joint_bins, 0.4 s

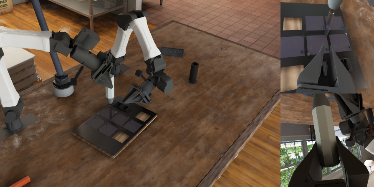R joints 47 -6 103 31 89 0, 339 -1 212, 53 58 -61, -73 68 1, 34. L joints 10 21 117 42 30 90, 350 78 89, -15 -85 -50, -98 17 0, 12. Camera 1034 -653 883, -51 62 -60, 75 66 4

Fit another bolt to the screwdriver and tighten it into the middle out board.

128 128 129 127 128 128 81 128 128 128 128 128 128 40
